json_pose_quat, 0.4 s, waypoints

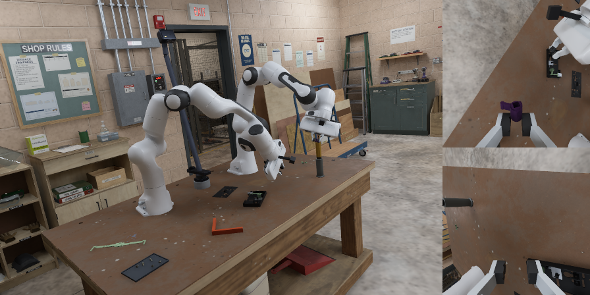R 564 67 160, 0 54 -84, 20 -83 -53, 27. L 640 290 266, -1 -55 -84, -82 -48 32, 14. Camera 1510 -1163 643, -73 66 -21, 69 72 -13
{"right": {"position": [0.564, 0.067, 0.160], "rotation": [0.280, -0.955, -0.095, -0.030], "gripper": 0.027}, "left": {"position": [0.640, 0.290, 0.266], "rotation": [0.256, 0.849, -0.444, 0.129], "gripper": 0.014}}

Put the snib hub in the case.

{"right": {"position": [0.596, 0.076, 0.171], "rotation": [0.350, -0.929, 0.112, 0.042]}, "left": {"position": [0.622, 0.201, 0.191], "rotation": [0.274, 0.736, -0.580, 0.217], "gripper": 0.011}}
